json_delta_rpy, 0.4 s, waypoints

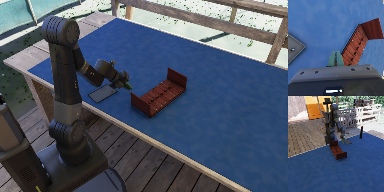R 476 121 62, 58 -14 -80, 66 -50 57, 4. Base. Camera -75 -755 958, 44 59 -68, 79 -61 -2

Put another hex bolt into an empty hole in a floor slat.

{"arm": {"position": {"x": 35.7, "y": -24.2, "z": 6.5}, "rotation": {"roll": 17.1, "pitch": 3.2, "yaw": -22.4}, "grip": 0.00}, "base": {"forward": 0.1, "left": -0.1, "turn_left": 0.0}}
